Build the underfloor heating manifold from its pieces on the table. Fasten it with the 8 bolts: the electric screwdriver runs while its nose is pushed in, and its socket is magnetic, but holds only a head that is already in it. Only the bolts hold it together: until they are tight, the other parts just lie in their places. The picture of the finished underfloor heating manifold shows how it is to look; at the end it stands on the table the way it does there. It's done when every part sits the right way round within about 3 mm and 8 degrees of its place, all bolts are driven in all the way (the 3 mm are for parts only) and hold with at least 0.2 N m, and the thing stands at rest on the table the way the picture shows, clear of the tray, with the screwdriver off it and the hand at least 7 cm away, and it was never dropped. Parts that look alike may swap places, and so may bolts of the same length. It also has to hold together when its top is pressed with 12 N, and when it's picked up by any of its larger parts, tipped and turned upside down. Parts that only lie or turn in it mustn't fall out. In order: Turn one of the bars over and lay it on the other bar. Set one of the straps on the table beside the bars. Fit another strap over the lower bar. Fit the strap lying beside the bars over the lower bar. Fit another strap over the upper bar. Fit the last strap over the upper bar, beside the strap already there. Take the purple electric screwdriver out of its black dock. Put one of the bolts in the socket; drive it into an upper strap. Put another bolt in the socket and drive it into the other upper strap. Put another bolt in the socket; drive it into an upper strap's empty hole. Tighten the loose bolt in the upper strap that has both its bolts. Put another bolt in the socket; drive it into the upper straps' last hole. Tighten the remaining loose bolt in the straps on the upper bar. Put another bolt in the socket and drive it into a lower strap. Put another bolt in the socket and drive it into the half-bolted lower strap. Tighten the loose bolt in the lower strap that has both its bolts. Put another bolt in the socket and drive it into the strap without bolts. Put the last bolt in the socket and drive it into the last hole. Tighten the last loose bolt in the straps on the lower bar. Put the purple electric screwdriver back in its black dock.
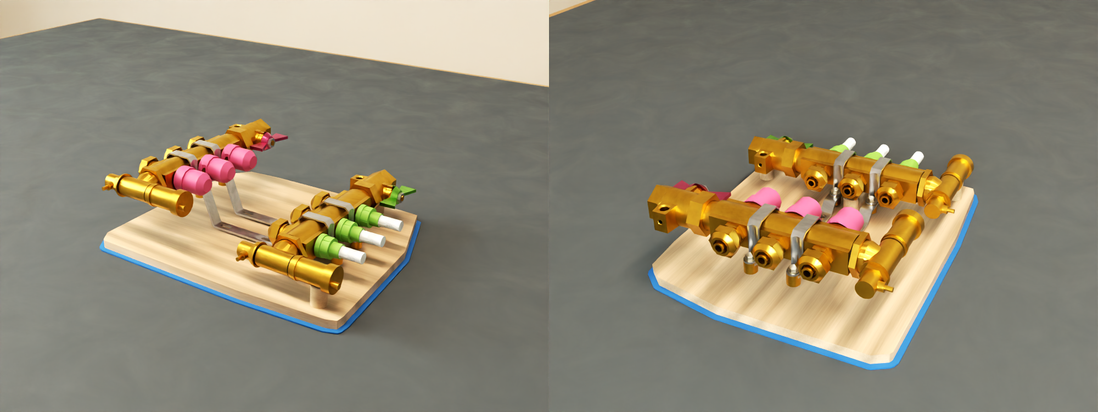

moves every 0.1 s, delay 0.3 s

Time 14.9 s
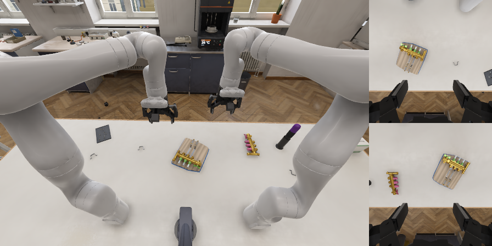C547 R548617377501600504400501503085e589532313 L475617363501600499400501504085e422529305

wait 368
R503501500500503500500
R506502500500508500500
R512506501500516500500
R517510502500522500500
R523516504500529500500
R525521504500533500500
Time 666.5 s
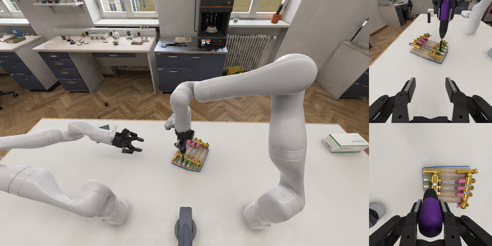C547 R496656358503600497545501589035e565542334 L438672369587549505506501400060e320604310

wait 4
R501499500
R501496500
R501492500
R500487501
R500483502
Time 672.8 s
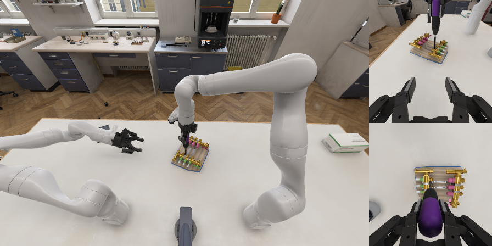C547 R500655366503600497545501589035e568543337 L438672369587549505506501400060e320604310

R501506500
hold
R501504499
hold
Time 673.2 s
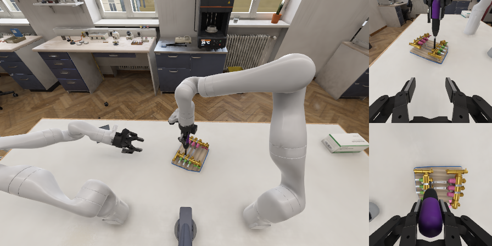C547 R500656366503600497545501589035e568543337 L438672369587549505506501400060e320604310

hold
hold
hold
hold
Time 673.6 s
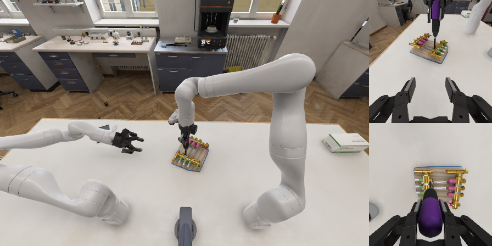C547 R500656366503600497545501589035e568543337 L438672369587549505506501400060e320604310

hold
R501504500
hold
hold
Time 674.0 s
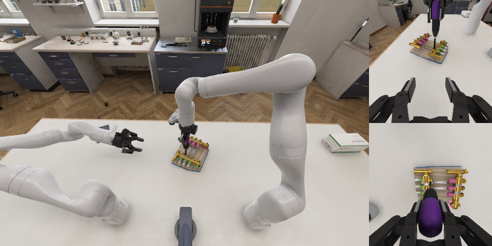C547 R500656366503600497545501589035e568543337 L438672369587549505506501400060e320604310

R501504499
hold
R501504499
hold
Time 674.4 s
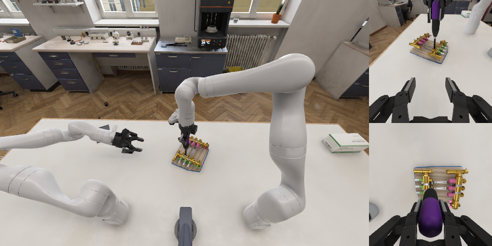C547 R500657366503600497545501589035e568544337 L438672369587549505506501400060e320604310

hold
R501505499
hold
hold
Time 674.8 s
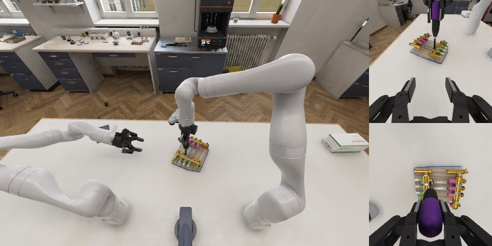C547 R500657366503600497545501590035e568544337 L438672369587549505506501400060e320604310

hold
R500502499
R500501499
R500500500
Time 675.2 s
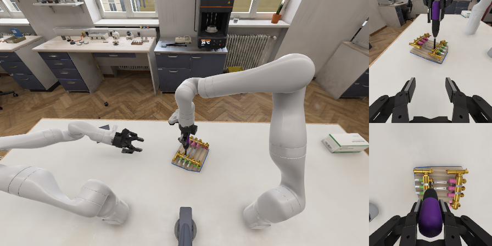C547 R500657366503600497545501589035e568544337 L438672369587549505506501400060e320604310

R500499500
hold
hold
hold
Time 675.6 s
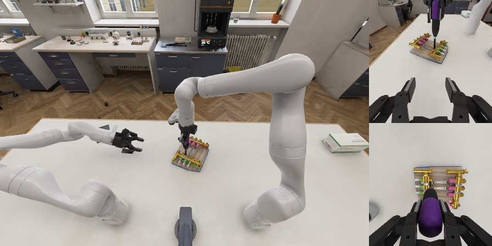C547 R500656366503600497545501589035e568544337 L438672369587549505506501400060e320604310

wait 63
R500500500
R500499500
R500496500
R500492500
R504483501500502500500
R510476502500505500500
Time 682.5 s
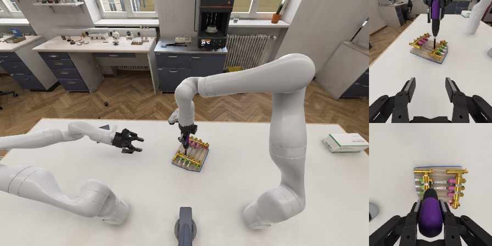C547 R500656366503600497545501589035e568543337 L438672369587549505506501400060e320604310

R520473503500509500500
R528473504500514500500
R537474505500518500500
R544478504499521500500
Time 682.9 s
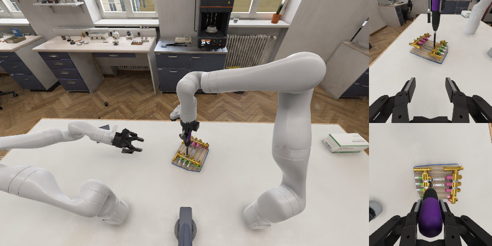C547 R503649366503600497549501587035e570541334 L438672369587549505506501400060e320604310

R547480505499522499500
R548483507500523499500
R549486508500524499500
R549489508500524500500
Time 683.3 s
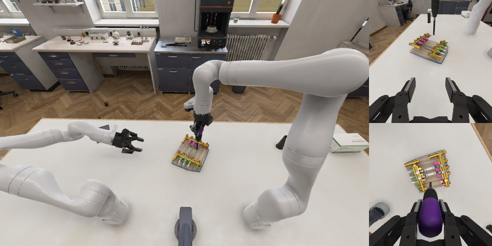C547 R520639369502600496571502570035e579535323 L438672369587549505506501400060e320605310

R550490507500524500500
R551492506500524499500
R551493506500524499500
R551494505499524500500
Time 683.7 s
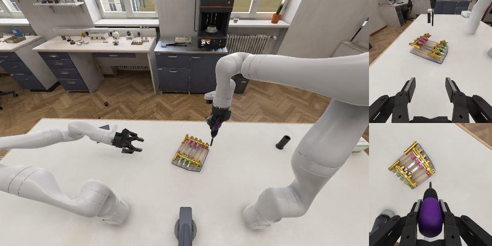C547 R541634373500600496591501541035e585531311 L438672369587549505506501400060e320605310

R551492506500524500500
R551492506500524499500
R550493507500524499500
R551494508500525500500
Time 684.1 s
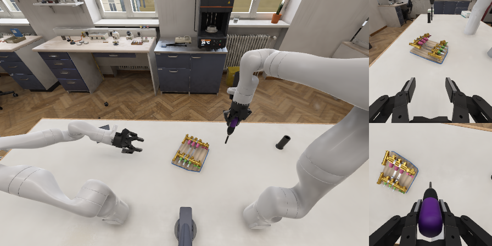C547 R563631376499600495600502506035e588530303 L438672369587549505506501400060e320605310

R551494508500525500500
R550493507500524499500
R550494507500524499500
R551495507500524499500
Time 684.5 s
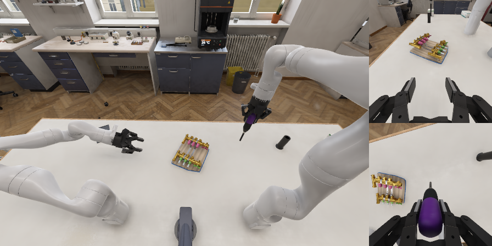C547 R586628379497600496595502469035e590529300 L438672369587549505506501400060e320605310

R553496506500524500500
R552496506500524500500
R552497506500525500500e517505514
R551496506500525499500
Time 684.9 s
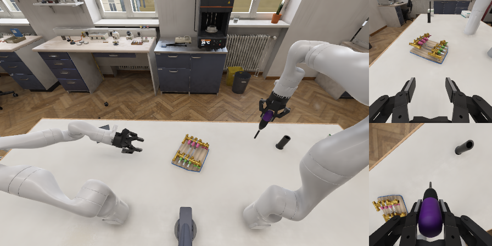C547 R608626382496600497578501437035e593530304 L438672369587549505506501400060e320604310

R552496507500524499500
R551497507500524500500
R550499507500524500500
R550500506500524499500
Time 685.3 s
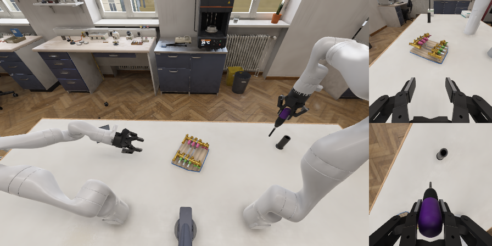C547 R632625385496600499550501413035e600532310 L438672369587549505506501400060e320604310

R546502507501522499500
R540504506501519500500
R529504505500514500500
R520503503500509499500
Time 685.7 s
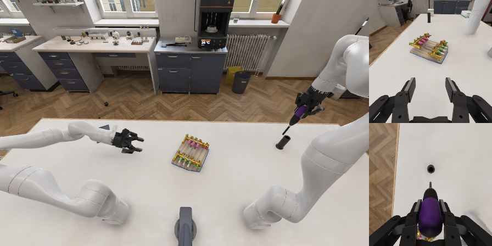C547 R654625387496600500516501401035e608537319 L438672369587549505506501400060e320604310

R510501502500505499500
R504499500
hold
hold
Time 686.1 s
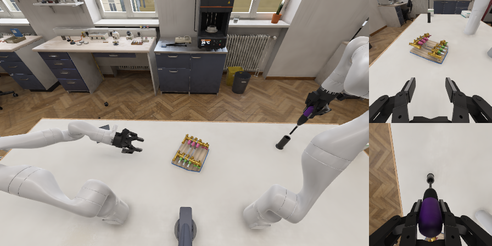C547 R666626389496600501497501400035e615541325 L438672369587549505506501400060e320604310

hold
hold
hold
hold
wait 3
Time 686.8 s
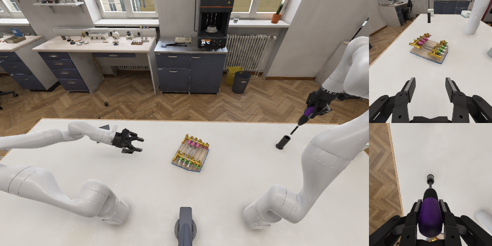C547 R666627388496600501497501400035e615541326 L438672369587549505506501400060e320604310

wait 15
R500501500
R499505500
R499512500
R499519500
R499526500
R499531500
R500533500
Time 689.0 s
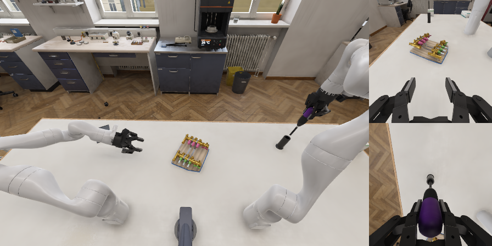C547 R666629388496600501497501400035e615541326 L438672369587549505506501400060e320604310

R500532500
R499530501
R499527501
R499522501
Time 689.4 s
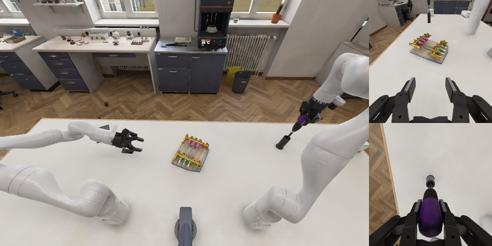C547 R666643388496600501497501400035e616543328 L438672369587549505506501400060e320604310

R499516500
R499510500
R500508499
R500505499
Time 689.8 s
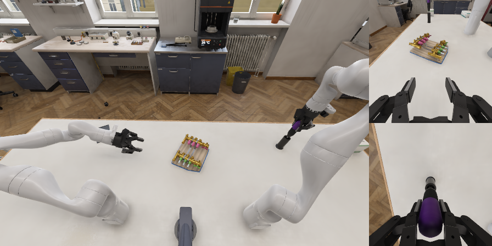C547 R666655389496600501497501400035e618545331 L438672369587549505506501400060e320604310

R500504499
hold
hold
R500499500
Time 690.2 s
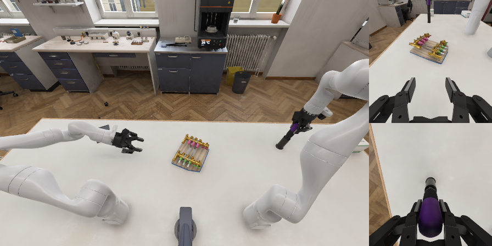C547 R665659389496600501497501400035e618546332 L438672369587549505506501400060e320604310

hold
hold
R500500500500500500527
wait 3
R500500500
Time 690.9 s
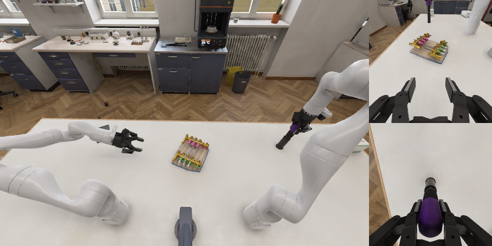C547 R666660388496600501497501400035e619546332 L438672369587549505506501400060e320604310

R500497500
R500493500e502498495
R500484500
R500477500
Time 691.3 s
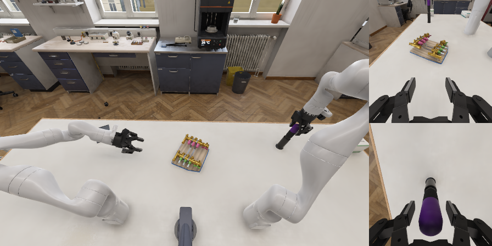C547 R666659389496600501497501400062e619546332 L438672369587549505506501400060e320604310

R501471501
R501468501
R500469501
R499474500
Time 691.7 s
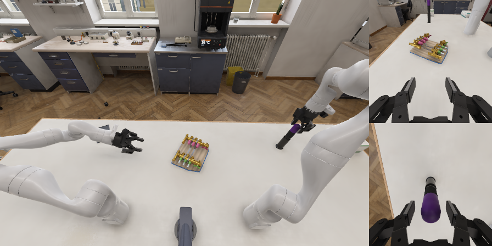C547 R665653389496600501497501400062e618544329 L438672369587549505506501400060e320604310

R499482500
R500488500
R500495500
R500498500
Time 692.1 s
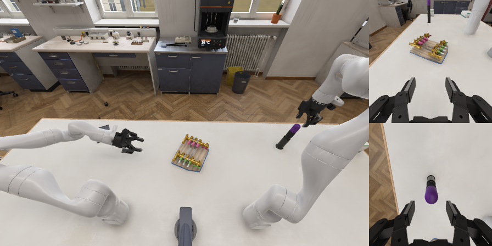C547 R665640389496600501497501400062e616542327 L438672369587549505506501400060e320604310

hold
hold
hold
hold
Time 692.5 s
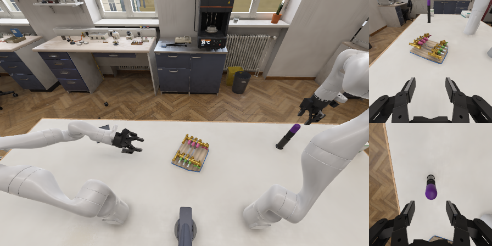C547 R665637389496600501497501400062e616542326 L438672369587549505506501400060e320604310

hold
hold
hold
hold
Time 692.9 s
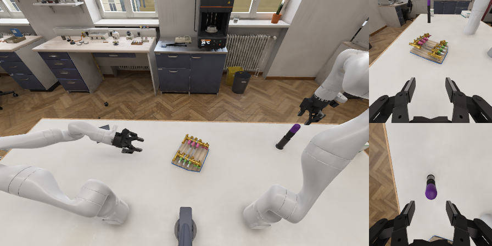C547 R665637389496600501497501400062e616542326 L438672369587549505506501400060e320604310

hold
hold
hold
hold
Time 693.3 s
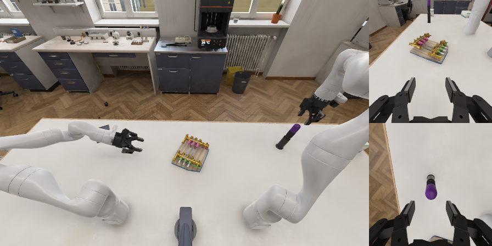C547 R665637389496600501497501400062e616542326 L438672369587549505506501400060e320604310

done
